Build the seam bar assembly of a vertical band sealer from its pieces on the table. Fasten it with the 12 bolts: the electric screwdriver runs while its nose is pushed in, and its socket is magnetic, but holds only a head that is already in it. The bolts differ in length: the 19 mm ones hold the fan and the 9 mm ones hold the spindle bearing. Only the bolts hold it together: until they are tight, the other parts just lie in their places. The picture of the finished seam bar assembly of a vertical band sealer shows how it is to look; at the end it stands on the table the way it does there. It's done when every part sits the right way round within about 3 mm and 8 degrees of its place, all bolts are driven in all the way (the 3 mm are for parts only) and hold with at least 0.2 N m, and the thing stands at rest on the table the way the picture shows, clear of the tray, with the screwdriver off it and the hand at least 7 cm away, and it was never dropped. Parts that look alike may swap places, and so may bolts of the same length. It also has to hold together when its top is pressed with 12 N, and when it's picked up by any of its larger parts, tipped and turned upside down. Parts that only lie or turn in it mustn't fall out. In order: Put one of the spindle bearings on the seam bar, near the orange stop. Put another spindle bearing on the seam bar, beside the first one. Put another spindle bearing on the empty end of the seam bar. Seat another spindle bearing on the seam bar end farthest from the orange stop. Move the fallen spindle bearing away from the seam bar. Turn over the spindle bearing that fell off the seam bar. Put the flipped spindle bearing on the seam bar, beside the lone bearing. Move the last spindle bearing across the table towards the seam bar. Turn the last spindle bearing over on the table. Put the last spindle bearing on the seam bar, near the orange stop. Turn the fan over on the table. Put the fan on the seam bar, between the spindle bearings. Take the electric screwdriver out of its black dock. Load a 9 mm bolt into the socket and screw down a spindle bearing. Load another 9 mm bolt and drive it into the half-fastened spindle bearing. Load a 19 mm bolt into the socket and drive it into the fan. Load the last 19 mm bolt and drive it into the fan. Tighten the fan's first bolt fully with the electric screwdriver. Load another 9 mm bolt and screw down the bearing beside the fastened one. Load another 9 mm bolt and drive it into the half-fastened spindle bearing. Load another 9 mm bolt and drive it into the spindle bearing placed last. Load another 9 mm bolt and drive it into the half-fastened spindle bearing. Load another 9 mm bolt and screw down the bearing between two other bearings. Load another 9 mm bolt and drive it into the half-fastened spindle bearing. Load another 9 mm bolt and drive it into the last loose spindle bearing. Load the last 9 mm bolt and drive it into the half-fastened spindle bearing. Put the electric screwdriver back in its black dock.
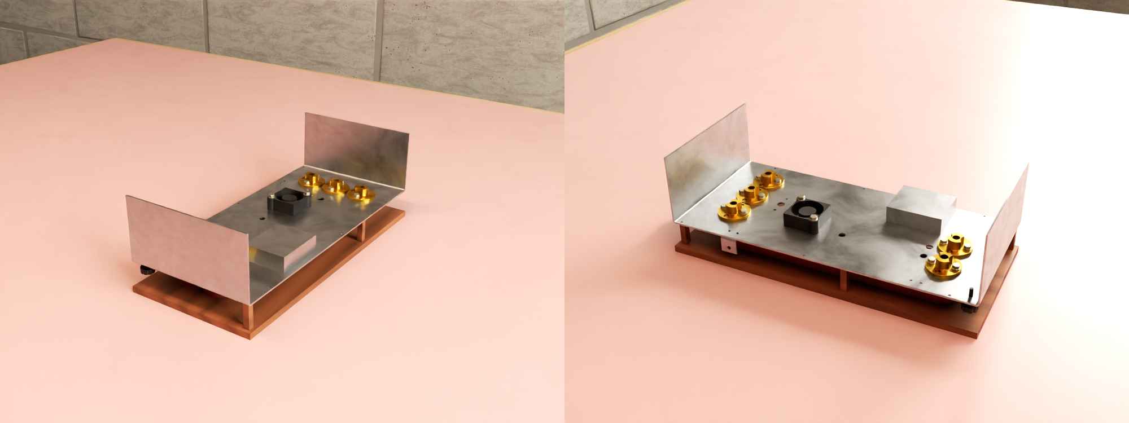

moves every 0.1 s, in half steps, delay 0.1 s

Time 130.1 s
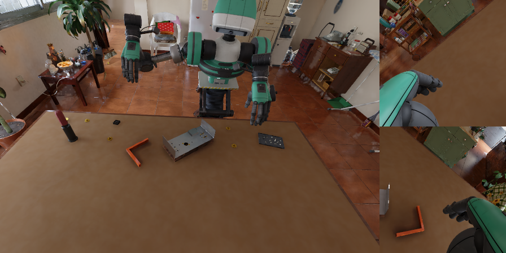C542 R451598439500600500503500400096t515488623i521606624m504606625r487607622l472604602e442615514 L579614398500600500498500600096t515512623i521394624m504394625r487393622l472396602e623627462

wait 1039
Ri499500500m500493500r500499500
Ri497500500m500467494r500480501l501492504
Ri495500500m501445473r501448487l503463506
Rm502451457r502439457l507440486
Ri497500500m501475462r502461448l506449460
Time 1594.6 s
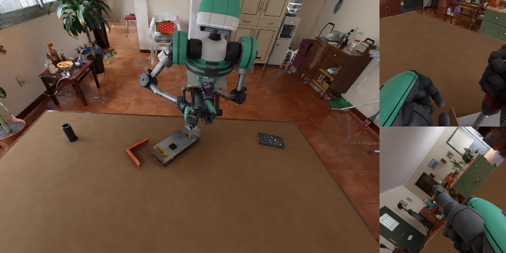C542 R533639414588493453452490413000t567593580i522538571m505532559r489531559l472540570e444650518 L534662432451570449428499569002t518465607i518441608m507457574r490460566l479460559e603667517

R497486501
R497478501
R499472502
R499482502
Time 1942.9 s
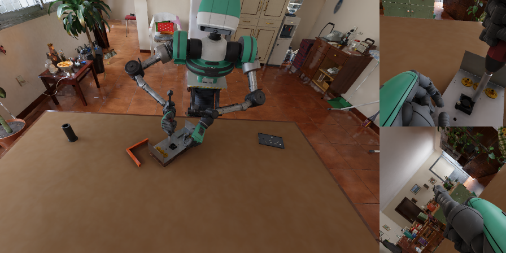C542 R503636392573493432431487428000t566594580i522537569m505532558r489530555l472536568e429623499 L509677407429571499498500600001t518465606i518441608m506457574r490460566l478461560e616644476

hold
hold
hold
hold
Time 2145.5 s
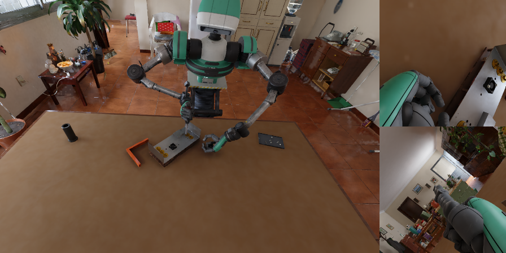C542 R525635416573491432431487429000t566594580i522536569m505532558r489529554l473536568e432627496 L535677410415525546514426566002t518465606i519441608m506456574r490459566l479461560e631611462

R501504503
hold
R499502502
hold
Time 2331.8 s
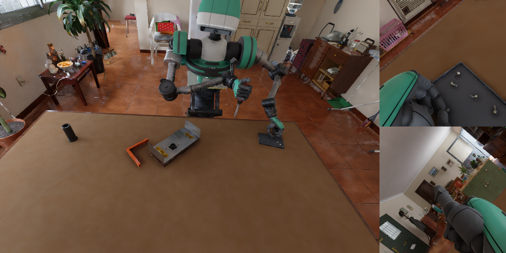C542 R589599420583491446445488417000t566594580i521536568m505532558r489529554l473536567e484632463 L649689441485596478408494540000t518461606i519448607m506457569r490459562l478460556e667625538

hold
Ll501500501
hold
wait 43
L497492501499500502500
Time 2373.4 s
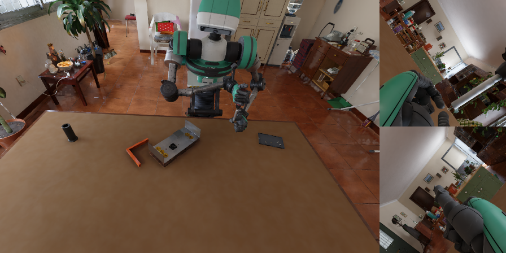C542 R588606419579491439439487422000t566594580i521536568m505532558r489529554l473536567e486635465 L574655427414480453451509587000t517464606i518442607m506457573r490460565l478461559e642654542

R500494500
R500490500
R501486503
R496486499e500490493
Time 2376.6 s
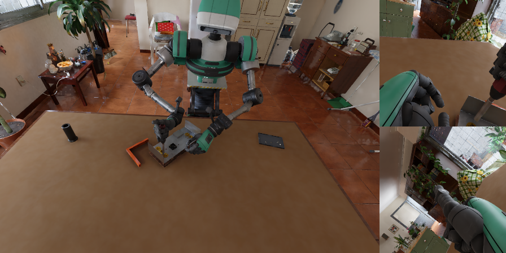C542 R490633372529491405405487472000t566594580i521536568m505532558r489529554l473536567e443630483 L511660384422562510516504599001t517465606i518441608m506457574r490460566l479461559e609638469

R502502501 L457508474504510483500
L466504480503508485500
L480502487
R500498500
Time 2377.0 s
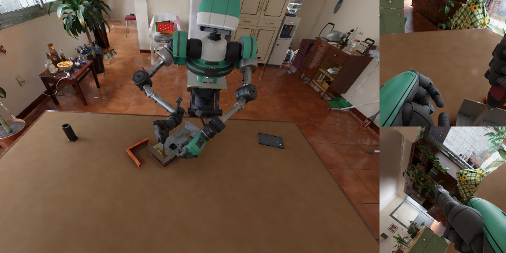C542 R490633372529492405405488472000t566594580i521536568m505532558r489529554l473536567e444631483 L503662379430570517524500597001t517465606i518441608m506457574r490460566l479461559e594629463

hold
hold
hold
hold
hold
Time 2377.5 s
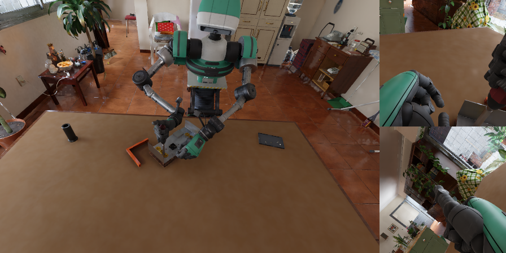C542 R490633372529492405405487472000t566594580i521536568m505532558r489529554l473536567e444631483 L503662379431570517523500597001t517465606i518441608m506457574r490460566l479461559e592627463

hold
hold
hold
hold
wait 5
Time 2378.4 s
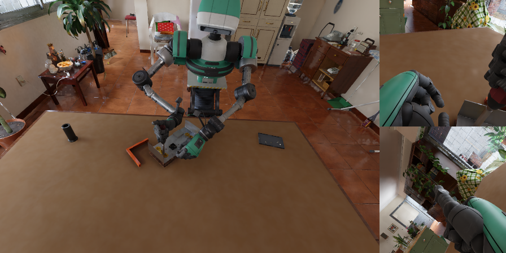C542 R490633372529492405405487472000t566594580i521536568m505532558r489529554l473536567e444631483 L502662379431570517523500597001t517465606i518441608m506457574r490460566l479461559e592627463

hold
hold
hold
hold
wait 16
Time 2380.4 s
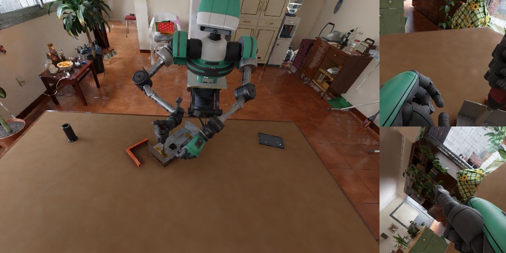C542 R490633372529492405405487472000t566594580i521536568m505532558r489529554l473536567e444631483 L502662379431570517523500597001t517465606i518441608m506457574r490460566l479461559e592627463

hold
hold
hold
hold
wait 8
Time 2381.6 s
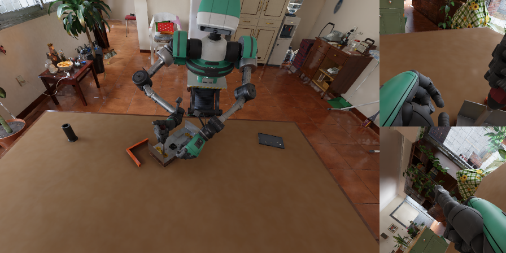C542 R490633372529492405405487472000t566594580i521536568m505532558r489529554l473536567e444631483 L502662379431570517523500597001t517465606i518441608m506457574r490460566l479461559e592627463

hold
hold
hold
hold
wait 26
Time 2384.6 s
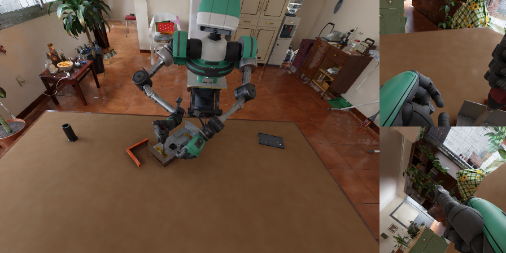C542 R490633372529492405405487472000t566594580i521536568m505532558r489529554l473536567e444631483 L502662379431570517523500597001t517465606i518441608m506457574r490460566l479461559e592627463

hold
R502502501
R503504499
R503506499
R502504501
R499504502
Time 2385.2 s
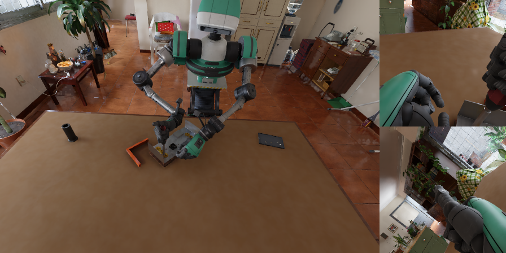C542 R491635372529492405405487472000t566594580i521536568m505532558r489529554l473536567e444631483 L502662379431570517523500597001t517465606i518441608m506457574r490460566l479461559e592627463

R500502500
R500502500
R502502501
R500502500e498496496
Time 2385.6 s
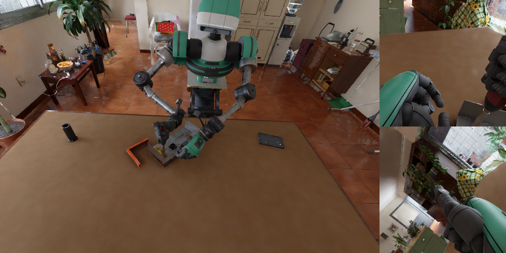C542 R490635372529492405405487472000t566594580i521536568m505532558r489529554l473536567e444631483 L502662379431570517523500597001t517465606i518441608m506457574r490460566l479461559e592627463

R500502500
hold
hold
hold
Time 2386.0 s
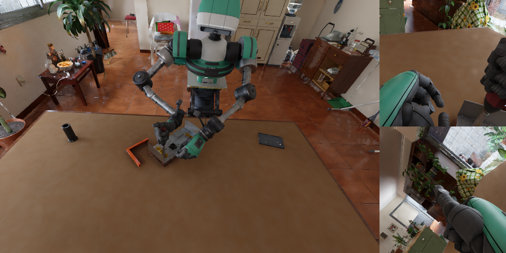C542 R490636372529492405405487472000t566594580i521536568m505532558r489529554l473536567e444631482 L502662379431570517523500597001t517465606i518441608m506457574r490460566l479461559e592628462

hold
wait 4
R501500503
R501502503
R500504500
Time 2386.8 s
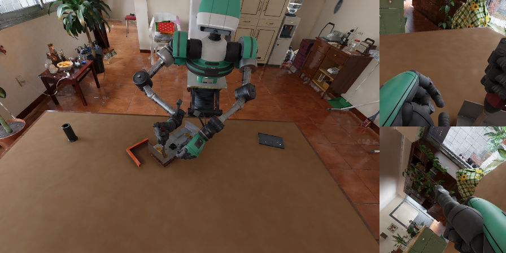C542 R490636372529492405405487472000t566594580i521536568m505532558r489529554l473536567e444631483 L502662379431570517523500597001t517465606i518441608m506457574r490460566l479461559e592628462

R501506498
R501508498
R501510498
R499512497
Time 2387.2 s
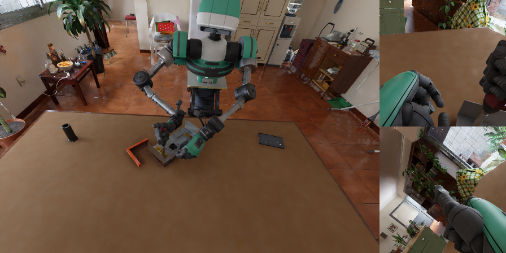C542 R490637372529492405405487472000t566594580i521536568m505532558r489529554l473536567e444631482 L503662379431570517523500597001t517465606i518441608m506457574r490460566l479461559e592628462

R501514496
R501514498
hold
hold
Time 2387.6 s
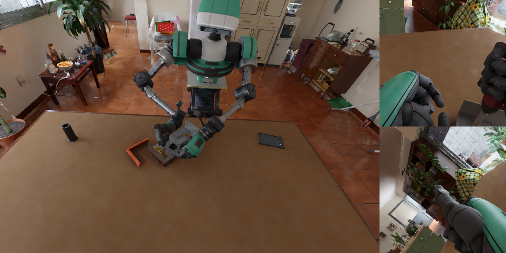C542 R491638371529493404405487472000t566594580i521536568m505532558r489529554l473536567e445632482 L503662379431570517523500597001t517465606i518441608m506457574r490460566l479461559e592628462

R500512500
hold
hold
hold
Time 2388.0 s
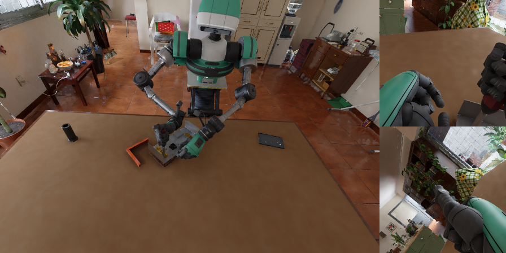C542 R491638371529493404405487472000t566594580i521536568m505532558r489529554l473536567e445632482 L503662379431570517523500597001t517465606i518441608m506457574r490460566l479461559e592628462

hold
hold
hold
hold
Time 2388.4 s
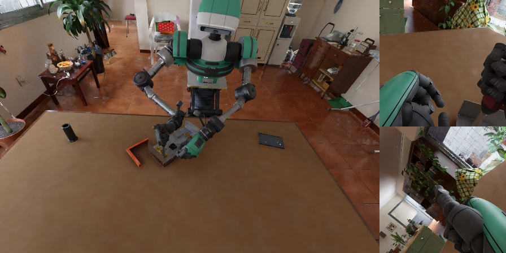C542 R491638371529493404405487472000t566594580i521536568m505532558r489529554l473536567e445632482 L503662379431570517523500597001t517465606i518441608m506457574r490460566l479461559e592628462

hold
hold
hold
hold
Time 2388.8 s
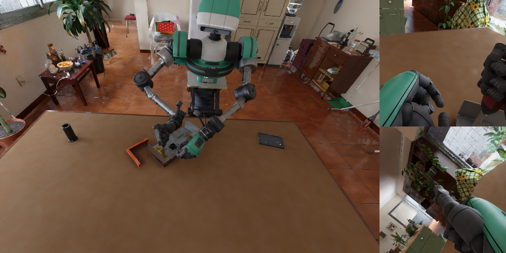C542 R491638371529493404405487472000t566594580i521536568m505532558r489529554l473536567e445632482 L503662379431570517523500597001t517465606i518441608m506457574r490460566l479461559e592628462

hold
R500510500
hold
hold
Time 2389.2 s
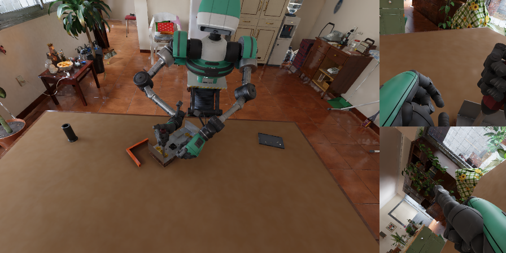C542 R491638371529493404405487472000t566594580i521536568m505532558r489529554l473536567e445632482 L503662379431570517523500597001t517465606i518441608m506457574r490460566l479461559e592628462

R500512500
hold
hold
hold
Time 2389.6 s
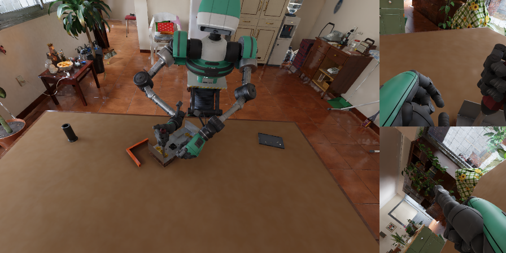C542 R491639371529493404405487472000t566594580i521536568m505532558r489529554l473536567e445632482 L503662379431570517523500597001t517465606i518441608m506457574r490460566l479461559e592628462

hold
hold
hold
hold
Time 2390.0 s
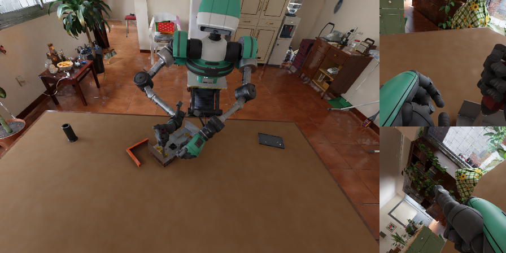C542 R491639371529493404405487472000t566594580i521536568m505532558r489529554l473536567e445632482 L503662379431570517523500597001t517465606i518441608m506457574r490460566l479461559e592628462

R502510501
hold
hold
hold
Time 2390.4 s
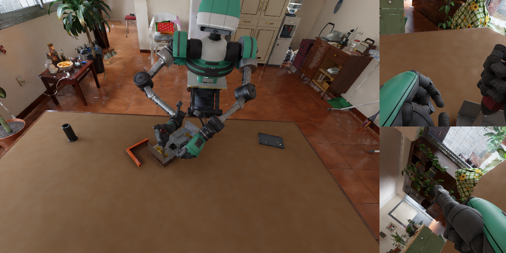C542 R491639371529493404405487472000t566594580i521536568m505532558r489529554l473536567e445632482 L503662379431570517523500597001t517465606i518441608m506457574r490460566l479461559e592628462

hold
R500510500
hold
Rr500502497
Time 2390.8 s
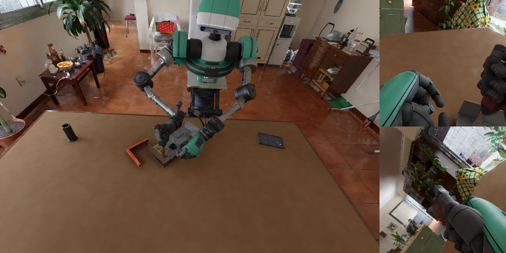C542 R491639371529493405405487472000t566594580i521536568m505531557r489529553l473535567e445632482 L503662379431570517523500597001t517465606i518441608m506457574r490460566l479461559e592628462

Rl500501496
hold
hold
hold
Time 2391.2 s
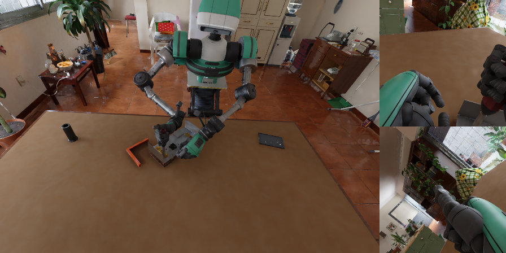C542 R491639371529493405405487472000t566594580i521536568m505532558r489529553l473535567e445632482 L503662379431570517523500597001t517465606i518441608m506457574r490460566l479461559e592628462

hold
hold
hold
R502508501
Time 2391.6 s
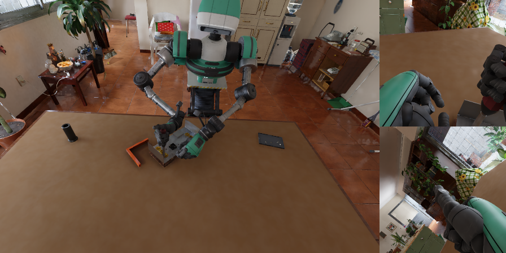C542 R491639371529493404405487472000t566594580i521536568m505532558r489529553l473535567e445632482 L503662379431570517523500597001t517465606i518441608m506457574r490460566l479461559e592628462

R501502503
R501494503
R498490503
R497486505
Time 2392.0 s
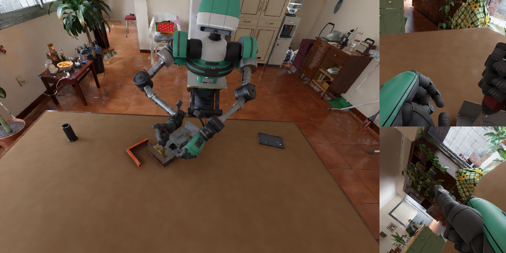C542 R491638371529493405405487472000t566594580i521536568m505532558r489529553l473535567e445632482 L502662379431570517523500597001t517465606i518441608m506457574r490460566l479461559e592628462

R498476503
R501472503 L501498503
R501482503
hold
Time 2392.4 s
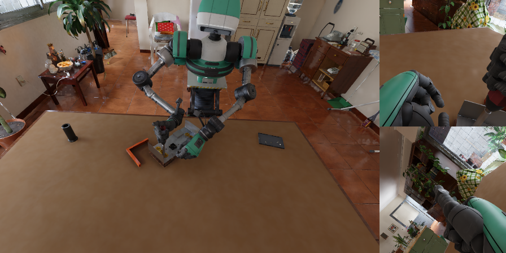C542 R490634372529491405405487472000t566594580i521536568m505532558r489529553l473535567e444631483 L502662379431570517523500597001t517465606i518441608m506457574r490460566l479461559e593628462

hold
hold
hold
hold
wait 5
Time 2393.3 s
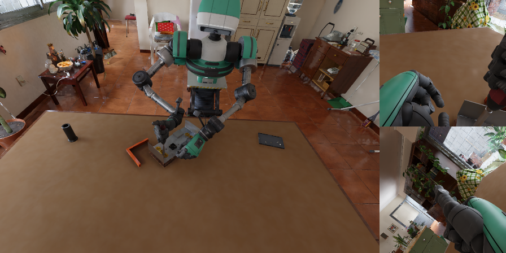C542 R490634372529492405405487472000t566594580i521536568m505532558r489529553l473535567e443631483 L502662379431570517523500597001t517465606i518441608m506457574r490460566l479461559e593628462

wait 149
R503498502
R511492509
R519488518e499494497
R519492518
R514498514
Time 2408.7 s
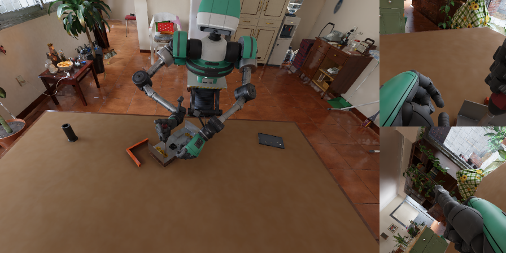C542 R493633374529492405405487472000t566594580i521536568m505532558r489529553l473535567e443631483 L502662379431570517523500597001t517465606i518441608m506457574r490460566l479461559e592628462

R509504508
R502504504
R500506500
hold
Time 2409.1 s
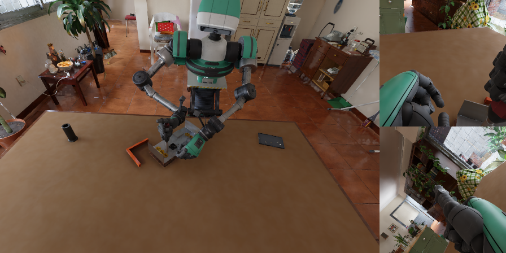C542 R494634375529492405405487472000t566594580i521536568m505532558r489529553l473535567e444631483 L502662379431570517523500597001t517465606i518441608m506457574r490460566l479461559e592628463

R502502501
hold
R500500500
hold
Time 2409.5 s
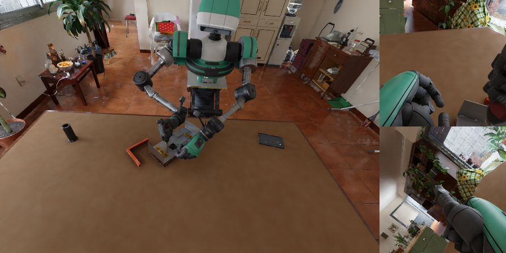C542 R494635375529492405405487472000t566594580i521536568m505532558r489529553l473535567e444631483 L502662379431570517523500597001t517465606i518441608m506457574r490460566l479461559e592628463

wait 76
R499500502
R500504500
R500506500
R502506501
hold
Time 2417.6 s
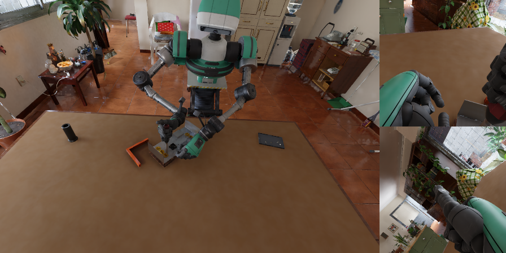C542 R494635375529492405405488472000t566594580i521536568m505532558r489529553l473535567e444632483 L502662379431570517523500597001t517465606i518441608m506457574r490460566l479461559e592628463

R500502500
R500502500
hold
R501502503
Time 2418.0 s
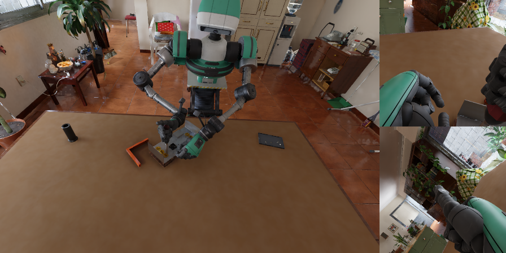C542 R494636375529491405405487472000t566594580i521536568m505532558r489529553l473535567e444632483 L502662379431570517523500597001t517465606i518441608m506457574r490460566l479461559e592628463

hold
R500502500
hold
hold
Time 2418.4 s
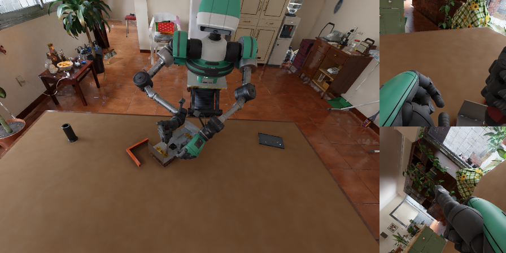C542 R494637375529492405405487472000t566594580i521536568m505532558r489529553l473535567e444632483 L502662379431570517523500597001t517465606i518441608m506457574r490460566l479461559e592628463

hold
hold
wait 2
R499500502
R499502502
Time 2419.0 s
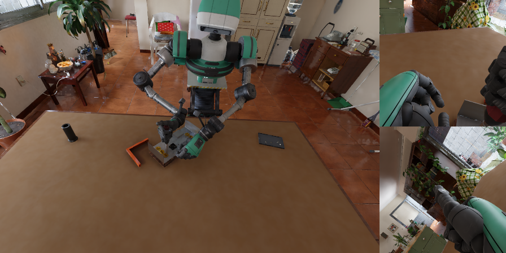C542 R494637375529492405405487472000t566594580i521536568m505532558r489529553l473535567e445632483 L502662379431570517523500597001t517465606i518441608m506457574r490460566l479461559e592628463

R500504500
hold
R502502501
R500504500
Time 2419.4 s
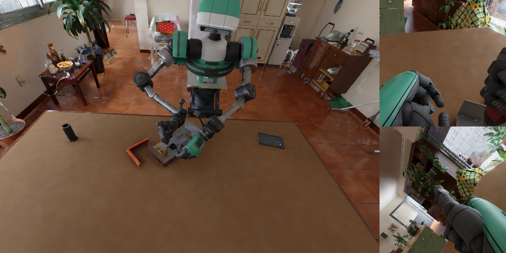C542 R494637375529492405405487472000t566594580i521536568m505532558r489529553l473535567e445632483 L502662379431570517523500597001t517465606i518441608m506457574r490460566l479461559e592628463

R501506498
R502508497
R502510497
R499512497
R501514498
